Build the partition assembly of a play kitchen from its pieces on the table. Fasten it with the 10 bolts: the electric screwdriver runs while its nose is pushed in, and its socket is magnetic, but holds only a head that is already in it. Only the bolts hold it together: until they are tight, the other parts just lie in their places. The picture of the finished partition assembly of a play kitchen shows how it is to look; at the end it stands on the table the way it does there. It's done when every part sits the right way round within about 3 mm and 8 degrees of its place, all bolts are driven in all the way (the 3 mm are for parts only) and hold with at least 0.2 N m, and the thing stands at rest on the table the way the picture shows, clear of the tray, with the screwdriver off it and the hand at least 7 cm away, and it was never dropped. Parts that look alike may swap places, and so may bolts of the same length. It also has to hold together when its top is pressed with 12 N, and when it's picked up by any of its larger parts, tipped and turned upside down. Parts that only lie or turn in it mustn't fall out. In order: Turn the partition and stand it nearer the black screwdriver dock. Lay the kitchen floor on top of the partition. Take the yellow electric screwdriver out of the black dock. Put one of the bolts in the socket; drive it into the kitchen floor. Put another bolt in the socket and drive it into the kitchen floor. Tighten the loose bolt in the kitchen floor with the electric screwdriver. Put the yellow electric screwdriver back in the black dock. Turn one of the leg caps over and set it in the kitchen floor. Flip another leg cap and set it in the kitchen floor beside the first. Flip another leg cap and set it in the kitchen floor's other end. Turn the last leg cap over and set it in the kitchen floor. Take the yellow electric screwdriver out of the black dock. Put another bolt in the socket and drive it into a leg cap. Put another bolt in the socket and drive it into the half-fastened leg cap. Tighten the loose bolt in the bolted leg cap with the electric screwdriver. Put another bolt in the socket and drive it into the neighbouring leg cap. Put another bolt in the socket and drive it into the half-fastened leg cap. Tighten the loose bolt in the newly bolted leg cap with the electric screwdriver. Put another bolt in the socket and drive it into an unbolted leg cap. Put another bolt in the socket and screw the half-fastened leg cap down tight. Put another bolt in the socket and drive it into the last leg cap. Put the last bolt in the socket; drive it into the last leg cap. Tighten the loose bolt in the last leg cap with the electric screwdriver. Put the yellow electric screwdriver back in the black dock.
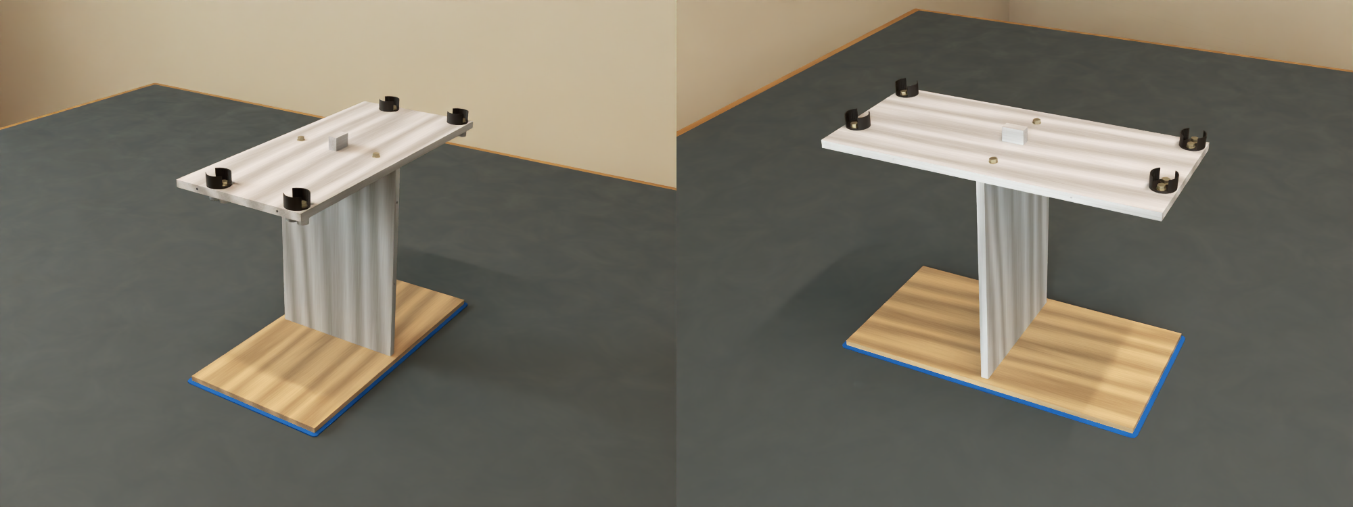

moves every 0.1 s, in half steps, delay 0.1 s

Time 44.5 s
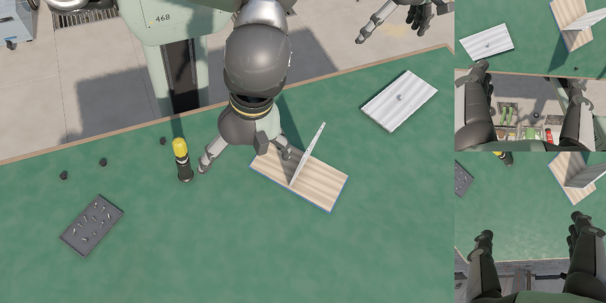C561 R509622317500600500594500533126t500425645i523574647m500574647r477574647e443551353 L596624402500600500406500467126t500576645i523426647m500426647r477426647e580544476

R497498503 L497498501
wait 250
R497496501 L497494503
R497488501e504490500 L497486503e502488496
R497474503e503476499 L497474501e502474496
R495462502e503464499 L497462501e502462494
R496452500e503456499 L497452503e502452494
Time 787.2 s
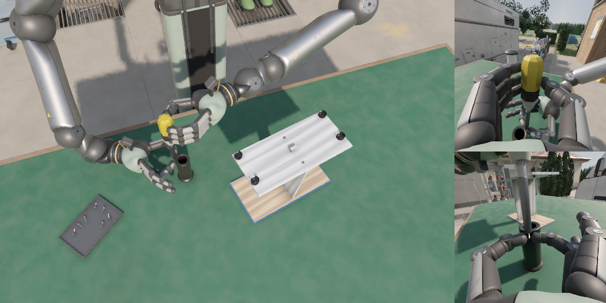C561 R468694351599498486486501401006t500486628i523580644m500510629r477580644e382635415 L469654353420499440440499580027t500524644i523480646m500480646r477480647e587633437

Rm500502502 L501498503
Rt500501501 L498494504
L499488502
Rt500501500m500500502 L501480503
L501472503
Rm500499501 L501472503
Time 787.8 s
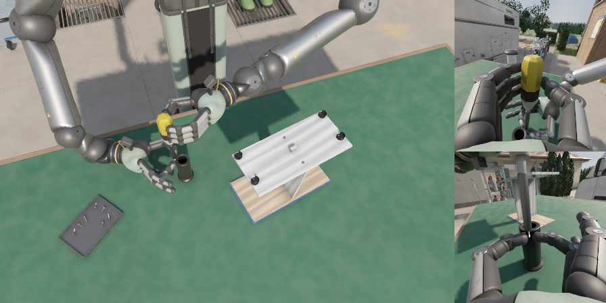C561 R467694351599498486486501401007t500487628i523580644m500512630r477580644e382635415 L468653353420500440440500580027t500524644i523480646m500480646r477480647e588632437

L501476503
Rm500499501 L501484503
Rm500499501
hold
Rm500498500
hold
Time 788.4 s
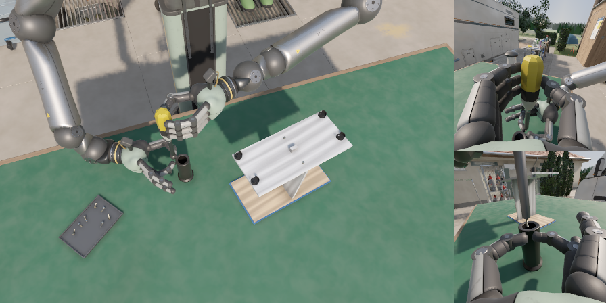C561 R467694351599498486486501401004t500487628i523580644m500510630r477580644e382635415 L468649353420499440440500580027t500524644i523480646m500480646r477480647e589631436

hold
hold
Rm500498500
hold
hold
hold
hold
Rm500497499
hold
hold
hold
hold
Rm500499500
hold
hold
Rt500501501
hold
hold
hold
Rm500500501
hold
Rt500499500
hold
hold
Rm500501501
hold
hold
hold
hold
Rm500502501
hold
hold
hold
Rt500499501
hold
hold
Rm500502502
hold
hold
hold
hold
hold
hold
Rm500501502
hold
hold
hold
Rm500501501
hold
hold
hold
hold
Rt500500501
Rt500501500
Rt500501500
Rt500501500
Rt500499500
Rt500499500
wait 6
Rt500501500
hold
hold
hold
hold
hold
Rt500499500
R503498503t500501501i500522485m500499501r500523485 L504496502
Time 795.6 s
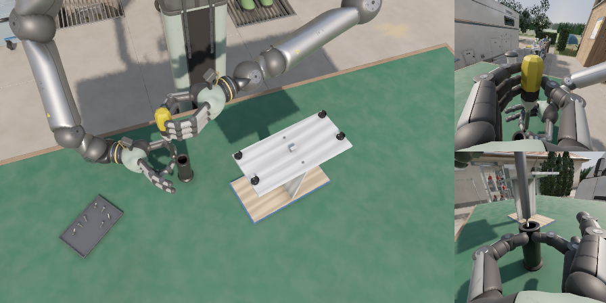C561 R467694351599498486486501401004t500488628i523580644m500510630r477580644e382635415 L468649353420499440440500580027t500524644i523480646m500480646r477480647e589631436

R498496505t500504501m500496501 L511492500
R493494506 L520486498498500499500e516484494
R493488506500504500500t500505500m500495500 L536476492
R499478506501508503500t500500499i500503498m500498499 L549468489498502499500
R520464509500514504500t500502499i500501500m500495497r500499501 L559460484496502498500
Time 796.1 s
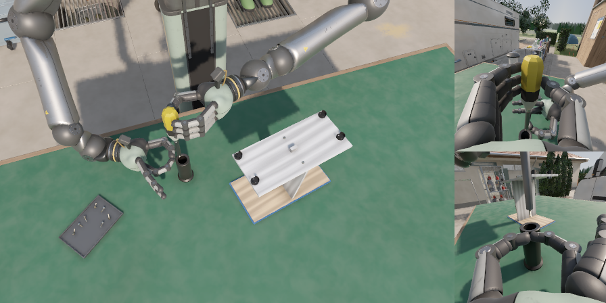C561 R466692352599499484484501401000t500492629i523602629m500506632r477602629e380634417 L474645351420500440440500580027t500524644i523480646m500480646r477480647e592628436

R541452507500518504500t500504497i500497503m500492495r500495505 L566454483496502498500
R562446508502524505500t500505497i500494505m500491495r500494505 L572452481498502499500
R576442505501530507500i500494505m500492495r500494505 L569456482498504499500e544454504
R585442506503532508500i500494505r500494505e537524584 L570456480
R586448507503532508500i500494505r500493505 L568456484
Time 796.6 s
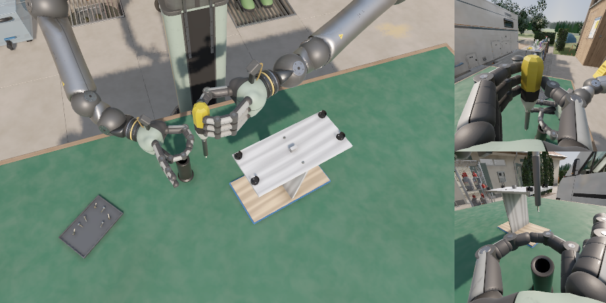C561 R484678353592506461461501408000t500492628i523597634m500505630r477596635e384640442 L494633345418500442442503582027t500524644i523480646m500480646r477480647e607615438

R586452507503532508500i500493505 L567454486502502501500
R585454506504532506500i500493504r500494504 L564458489
R575466504504528506500i500493504r500493504 L556470492501502503500
R562480503502522505500i500493504r500493504 L544482495503502503500
R541496501501514503500i500493504 L526494496
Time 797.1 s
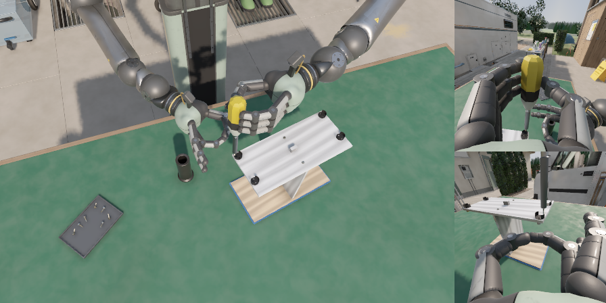C561 R503668353579512440439501421000t500492628i523588640m500505630r477587641e399646456 L509625342417499444444501583027t500524644i523480646m500480646r477480647e614608442

R524504500502508501500i500493504r500495502 L512502499
R510506498i500493503r500496502 L500508500
R503506499i500495502r500496502 L497506501
Rr500496502
Rr500497501
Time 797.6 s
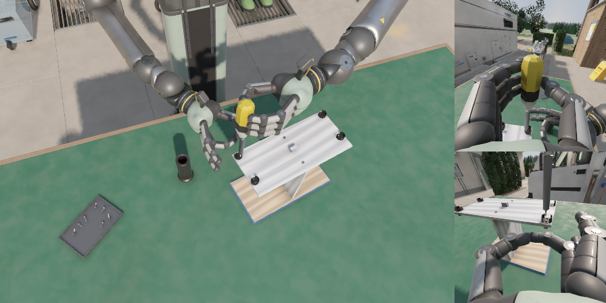C561 R508670353576513436435501424000t500492628i523578645m500505630r477579645e408648458 L512626341417499444444500583027t500524644i523480646m500480646r477480647e615607444

hold
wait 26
L497498501
L495500498
L495502498
L496502500
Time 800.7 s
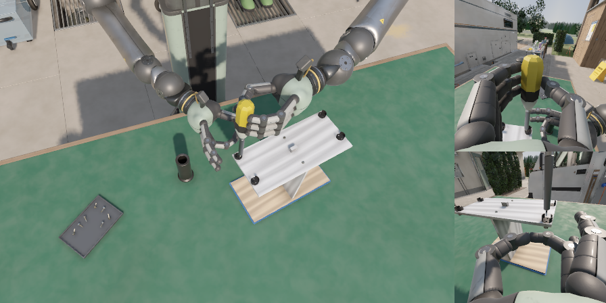C561 R508669353576513436435501424000t500492628i523578645m500505630r477577645e408648458 L511626341417499444444500583027t500524644i523480646m500480646r477480647e614608443

L497502501
L499502502
L498502504
L498502504e500496496
L499502502
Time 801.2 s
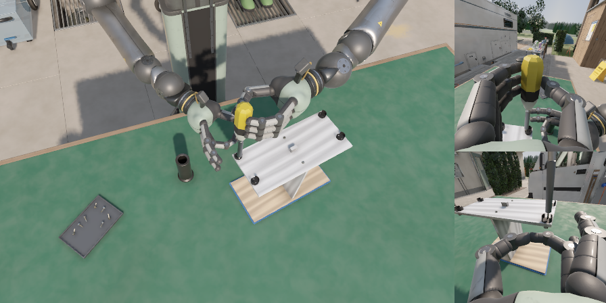C561 R508669353576513436435501424000t500492628i523578645m500505630r477577645e408648458 L511627340417499444444500583027t500524644i523480646m500480646r477480647e614608443

L499502502
hold
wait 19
L499500502
L499496502
L499492502
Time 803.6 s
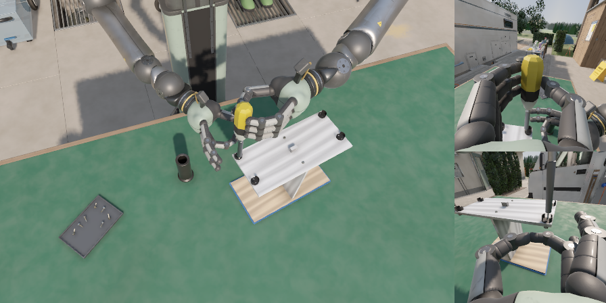C561 R508669353576513436435501424000t500492628i523578645m500505630r477577645e408648458 L511627341417499444444500583027t500524644i523480646m500480646r477480647e614608442

hold
L498496504
L498500504
hold
L497500501
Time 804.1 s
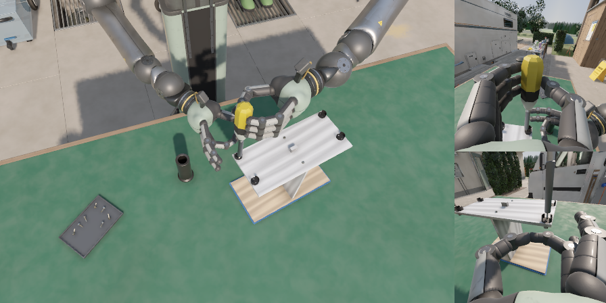C561 R508669353576513436435501424000t500492628i523578645m500505630r477577645e408648458 L511627341417500444444500583027t500524644i523480646m500480646r477480647e614608443

L497502501
hold
hold
hold
hold
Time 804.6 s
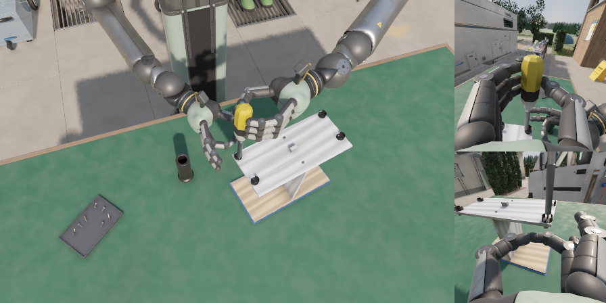C561 R508669353576513436435501424000t500492628i523578645m500505630r477577645e408648458 L511628341417499444444500583027t500524644i523480646m500480646r477480647e614608442

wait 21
L500498504
L500500504
L499502502
L497502501
hold
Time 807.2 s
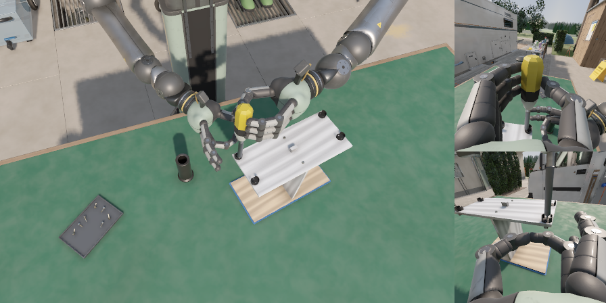C561 R508669353576513436435501424000t500492628i523578645m500505630r477577645e408648458 L511629341417499444444500583027t500524644i523480646m500480646r477480647e614608443

L499502502
L499502502
hold
hold
hold
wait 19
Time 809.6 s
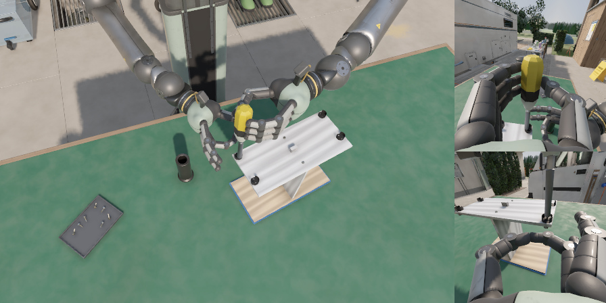C561 R508669353576513436435501424000t500492628i523578645m500505630r477577645e408648458 L511629341417499444444500583027t500524644i523480646m500480646r477480647e614609443

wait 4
Li500514495
hold
L498502504
L498508504
L499512502
hold
hold
hold
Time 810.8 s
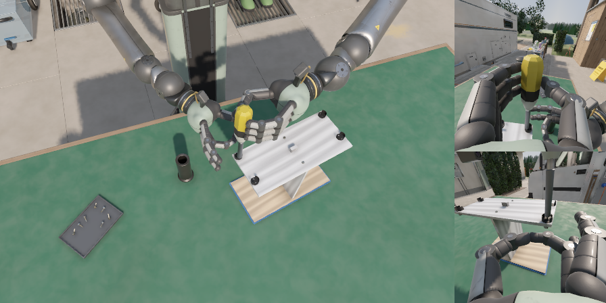C561 R508669353576513436435501424000t500492628i523578645m500505630r477577645e408648458 L511630341417499444444500583027t500524644i523480646m500480646r477480647e613609443

hold
hold
hold
hold
L498506504
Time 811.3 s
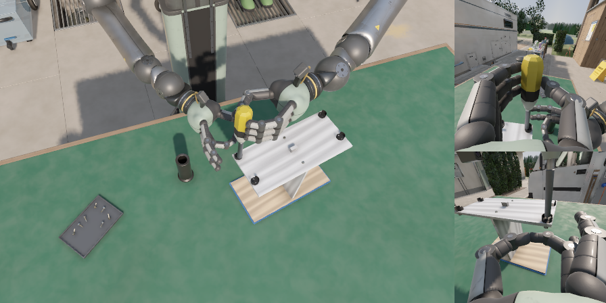C561 R508669353576513436435501424000t500492628i523578645m500505630r477577645e408648458 L511630341417499444444500583027t500524644i523480646m500480646r477480647e613609443

hold
hold
hold
hold
hold
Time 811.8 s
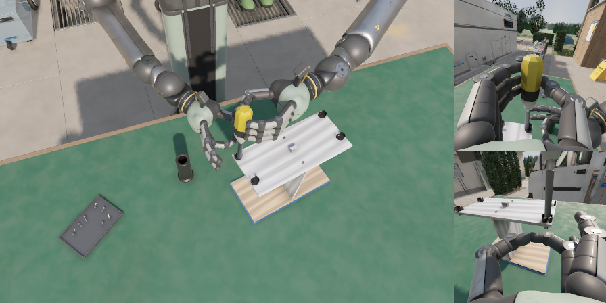C561 R508669353576513436435501424000t500492628i523578645m500505630r477577645e408648458 L511630341417499444444500583027t500524644i523480646m500480646r477480647e613609443

hold
hold
hold
Lm500513496
hold
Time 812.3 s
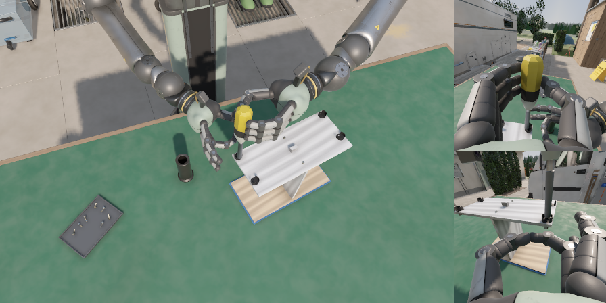C561 R508669353576513436435501424000t500492628i523578645m500505630r477577645e408648458 L511630341417499444444500583027t500524644i523480646m500480646r477480647e613609443

hold
hold
hold
hold
hold
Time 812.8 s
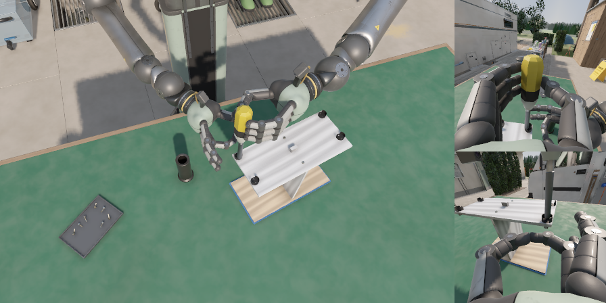C561 R508669353576513436435501424000t500492628i523578645m500505630r477577645e408648458 L511630341417499444444500583027t500524644i523480646m500480646r477480647e613609443

hold
hold
hold
hold
hold
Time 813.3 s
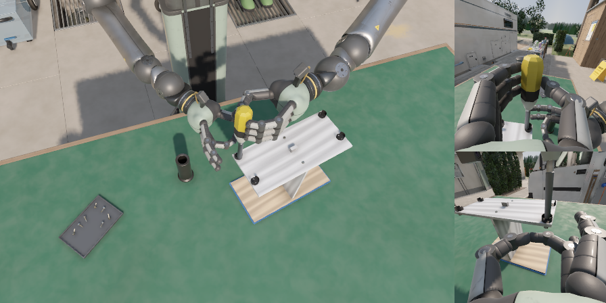C561 R508669353576513436435501424000t500492628i523578645m500505630r477577645e408648458 L511630341417499444444500583027t500524644i523480646m500480646r477480647e613609443

hold
hold
hold
hold
hold
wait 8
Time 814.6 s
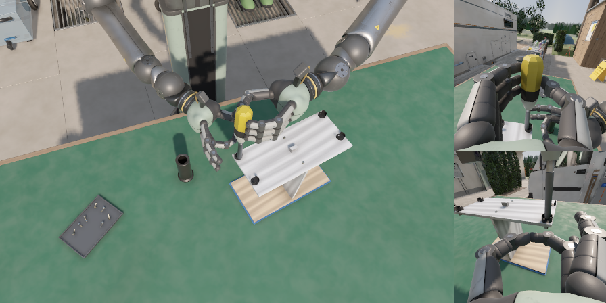C561 R508669353576513436435501424000t500492628i523578645m500505630r477577645e408648458 L511630341417499444444500583027t500524644i523480646m500480646r477480647e613609443

hold
hold
hold
hold
hold
Lt500476491
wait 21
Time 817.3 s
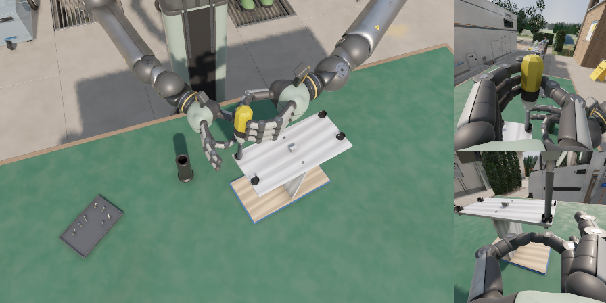C561 R508669353576513436435501424000t500492628i523578645m500505630r477577645e408648458 L511630341417499444444500583027t500524645i523480646m500480646r477480647e613609443

hold
hold
hold
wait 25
R497498503
R494498504 L496504505
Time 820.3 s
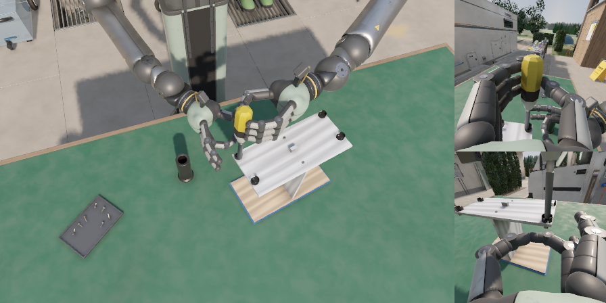C561 R508669353576513436435501424000t500492628i523578645m500505630r477577645e408648458 L511630341417499444444500583027t500524645i523480646m500480646r477480647e613609443

R487498505498498504500t500504498i500502499m500494496r500503499 L494502508495500498500t500476490
R477498503495492507500t500500499i500510495m500499498r500512494 L492502514490500493500
R462504497493484512500t500496500i500519489m500506500r500518490 L488502523487500490500
R445512487489476521500t500494500i500518489m500507500r500514492 L483504530481500488500
R434518476484468528500t500495501i500513491r500513491 L478508534474500484500
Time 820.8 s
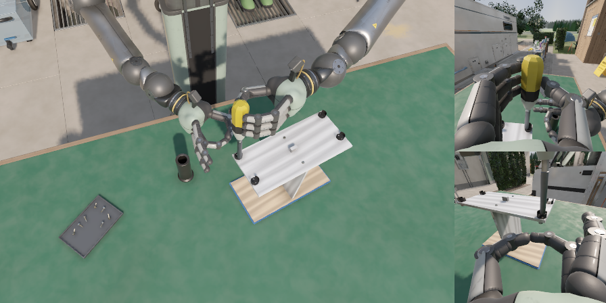C561 R500671352581518444444490417002t500489628i523593636m500509630r477593637e396645452 L509630345417498444444513582027t500524645i523480646m500480646r477480647e614610444

R427524466481462533500i500509493r500509493 L477510538470500483500e501502507
R424528460481458538500i500506495 L476512540470500483500
R422528459480456541500r500504496 L480512537472500484500
R424528460480456541500 L485510530477500488500
R424528460481456540500r500502498 L490504522484500491500
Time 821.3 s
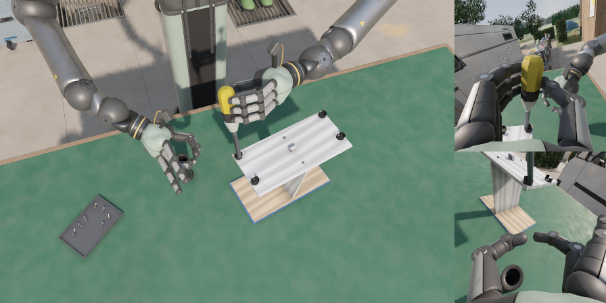C561 R482678343587538469483463409008t500486629i523602629m500512630r477601631e378635429 L504633354417496444448539576027t500524644i523480646m500480646r477480647e614610447

R422528459481456540500 L496494514
R423528462481456540500r500503498 L501484503501500503500i500513496
R425528463481456540500r500504496 L502476495508500506500
R425528463480458541500r500503498 L500474491514502508500
R425530463480458541500 L490480489518500510500
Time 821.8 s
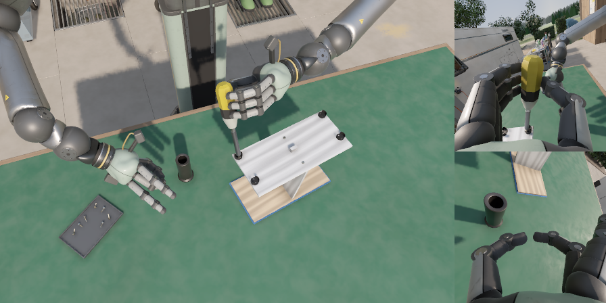C561 R460687332576565493536450421008t500486629i523603629m500512630r477602630e372619402 L503630354417497444448539576027t500524644i523480646m500480646r477480647e615610447

R426530463481456540500 L473494486521498511500
R426532464481456540500 L454510484524498510500e472518464
R426534463481456540500 L435528485528498510500
R426534465482456542500 L423538486531496509500
R426532464482456542500 L419542486531496509500
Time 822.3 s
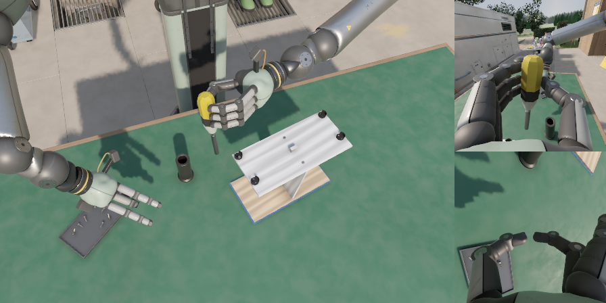C561 R438697321547588505580460455008t500486629i523603629m500512630r477602630e378611384 L491634349418502443444515581027t500524644i523480646m500480646r477480647e609614440

R432530466481458538500 L421544487529496508500e440536457
R436532468482460536500 L424546489530496507500
R446532474486466533500 L436542492526496505500
R462530481489474526500 L450534494520496504500
R476524490493482516500 L467524496512498503500
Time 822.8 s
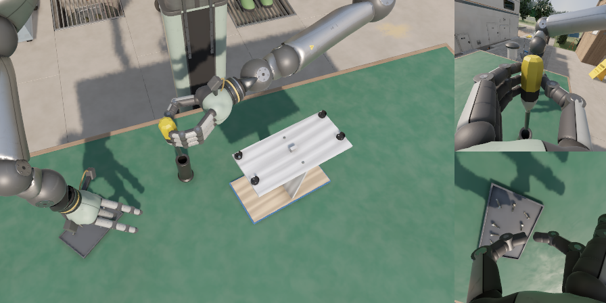C561 R420706312515599502599486492008t500486629i523603629m500512630r477602630e385608375 L470646345420512442441489580027t500524644i523480646m500480646r477480647e593624430

R490516498494492508500 L484516502505498502500
R499508502497498503500 L495506502
hold
R502498501 L501498503
hold
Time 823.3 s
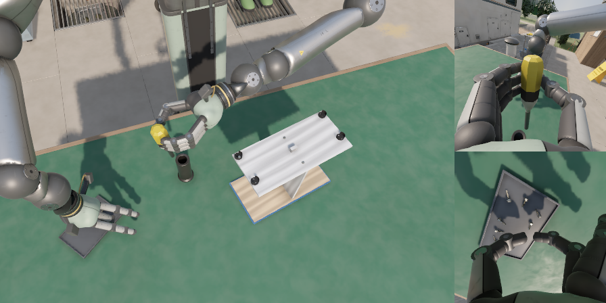C561 R417710311509600500600491499008t500486629i523603629m500512630r477602630e387608374 L467650344420513441440485578027t500524644i523480646m500480646r477480647e587628429

hold
hold
hold
hold
hold
hold
hold
hold
hold
hold
hold
hold
hold
hold
hold
hold
hold
hold
hold
hold
hold
hold
hold
hold
hold
hold
hold
hold
hold
hold
hold
hold
hold
hold
hold
Lm500514495
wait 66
R500498504
R502508505
R503516508
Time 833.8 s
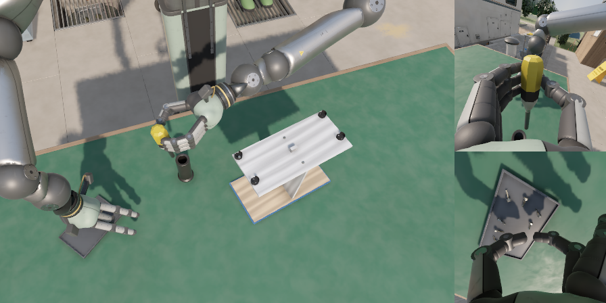C561 R417710311509600500600491498008t500486629i523603629m500512630r477602630e387609374 L467650344420513441440485578027t500524644i523480646m500480646r477480647e587628429

R504518506
R503514503
R501508503
R500504504
hold
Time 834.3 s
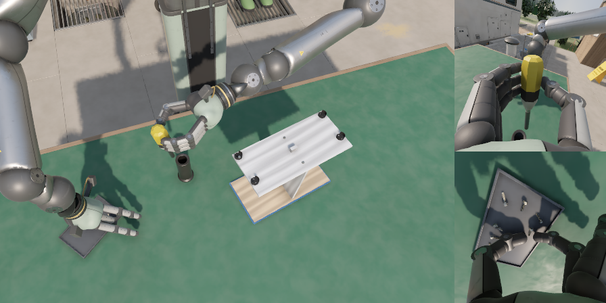C561 R417715311509600500600491498008t500486629i523603629m500512630r477602630e389611374 L467650344420513441440485578027t500524644i523480646m500480646r477480647e587628429

R501498503
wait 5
R500498504
R500502504
R501504503
R501506503
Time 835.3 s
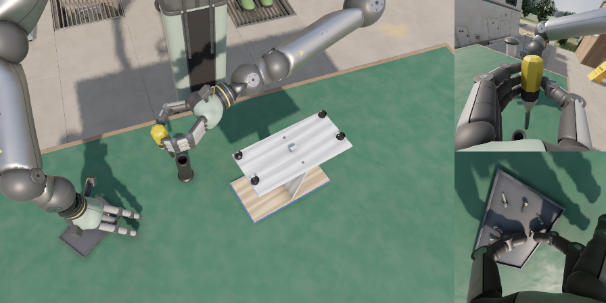C561 R417715311509600500600491498008t500486629i523603629m500512630r477602630e389611374 L467650344420513441440485578027t500524644i523480646m500480646r477480647e587628429

hold
R503506503 L501498503502500501500
Rt500501501m500497500
Rt500503502m500495500 L502496501
hold
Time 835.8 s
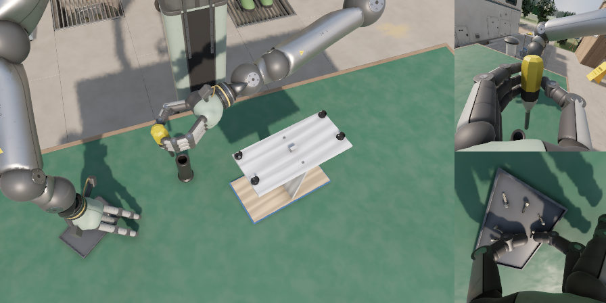C561 R417716311509600500600491498007t500487627i523603629m500512630r477602630e390611374 L467650345420514441440485578027t500524644i523480646m500480646r477480647e587628429

Rm500495500
Rt500502502m500496501
Rt500502502
Rt500498501m500499499
Rt500500499i500497503m500497497r500499501
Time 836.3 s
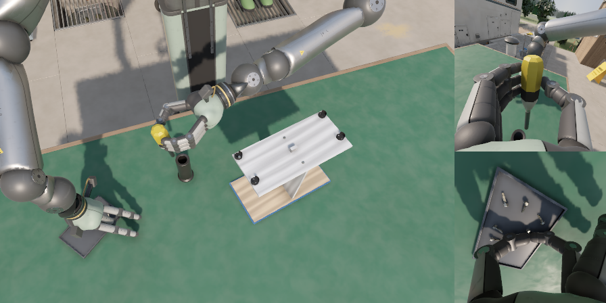C561 R417716311509600500600491498000t500491628i523603629m500506631r477602630e390611373 L467650344420514441440485578027t500524644i523480646m500480646r477480647e587627429

Rt500502498i500494505m500494495r500496504
Rr500492506
Ri500494505m500494498r500492506
Ri500494505r500494505
Ri500493505r500493504
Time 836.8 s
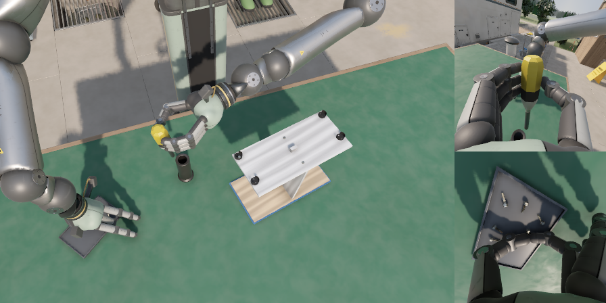C561 R417716311509600500600491498000t500491627i523597634m500505629r477595636e390611373 L467650344420514441440485578027t500524644i523480646m500480646r477480647e587627429

Ri500493505r500493504
Rr500494504
Ri500494504r500493504
Rr500493504
R502500505i500497502r500495503
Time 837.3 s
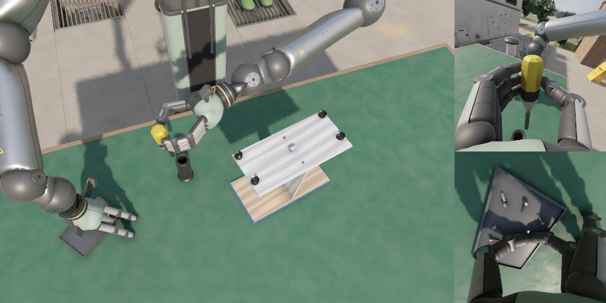C561 R417716311509600500600491498000t500490627i523588641m500505629r477587641e390611373 L467650344420514441440485578027t500524644i523480646m500480646r477480647e587627429

R500498504r500495503
R498494504i500499500m500495497
R500488504t500504498r500496502
R500480504t500505498i500499500m500495497
R501468503i500497502
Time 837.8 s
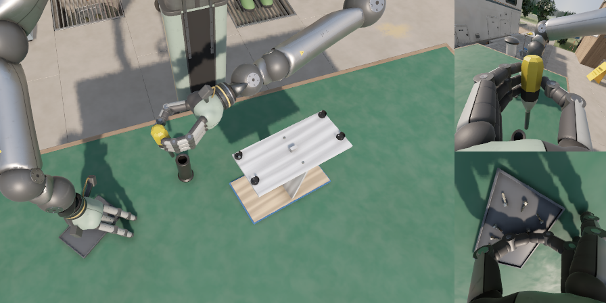C561 R417714311509600500600491498000t500490627i523585642m500505629r477582644e389611374 L467650344420514441440485578027t500524644i523480646m500480646r477480647e587627429

R501464503i500495502r500498501
R501476503i500496502m500494497
hold
Ri500497501
hold
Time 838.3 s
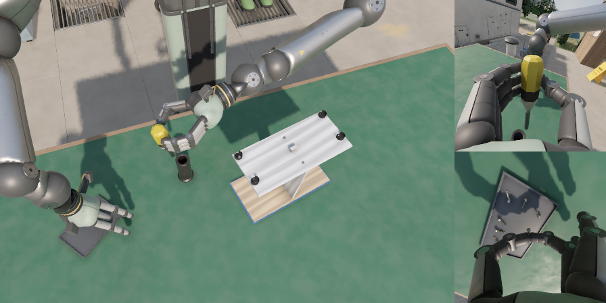C561 R417709311509600500600491498000t500491628i523581644m500505630r477580645e386608374 L467650344420514441440485578027t500524644i523480646m500480646r477480647e588627429

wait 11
Li500514495
hold
hold
hold
Rt500505497
hold
hold
hold
Rm500494497
hold
hold
hold
hold
Rm500495497
hold
hold
hold
hold
Rt500505496
R506496507502504496500
R511496514504510491500m500495498
R521494522510518482500
